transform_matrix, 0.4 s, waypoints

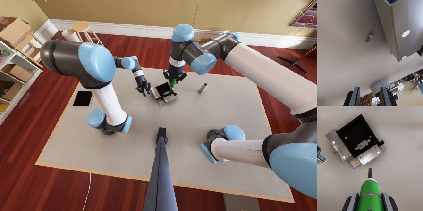R 318 -32 321, 2 0 -100, 0 -100 0, 31. L 344 165 85, -67 -43 -60, 20 -89 42, 28. Camera -100 7 842, 42 5 -91, 12 -99 0
right matrix: 1.000 -0.003 0.022 0.318 -0.003 -1.000 0.001 -0.032 0.022 -0.001 -1.000 0.321; gripper: 0.031
left matrix: 0.715 0.197 -0.670 0.344 -0.162 -0.887 -0.433 0.165 -0.680 0.418 -0.602 0.085; gripper: 0.028

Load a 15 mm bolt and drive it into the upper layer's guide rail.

right matrix: 1.000 -0.004 0.023 0.318 -0.003 -1.000 -0.003 -0.033 0.023 0.003 -1.000 0.321; gripper: 0.000
left matrix: 0.793 -0.375 -0.480 0.352 -0.502 -0.848 -0.168 0.152 -0.345 0.374 -0.861 0.085
